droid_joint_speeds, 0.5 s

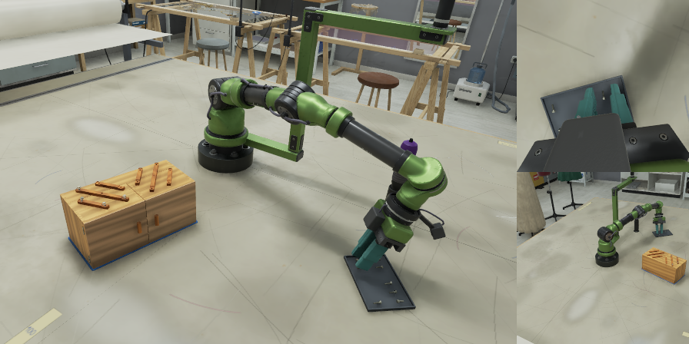R joints -62 72 35 39 -85 113 105, 223 507 793, 20 -31 -93, -84 -54 0, 25. Camera 879 607 1348, -75 -42 -51, -52 85 6

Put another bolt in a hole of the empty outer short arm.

[0.02, 0.04, 0.08, -0.05, -0.10, 0.05, 0.01, 0.80]
